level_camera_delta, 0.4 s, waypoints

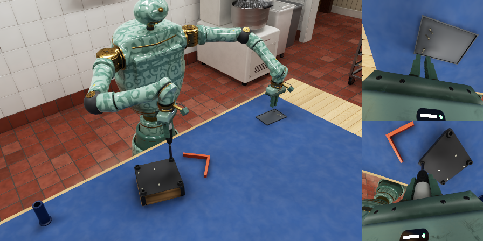R -88 776 993, 0 100 0, -31 0 -95, 30. L 485 960 1452, 0 100 0, -85 0 -53, 12. Base. Camera 1008, -3 59 81, 100 5 0

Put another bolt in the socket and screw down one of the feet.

R499505501500500500470 L500500500
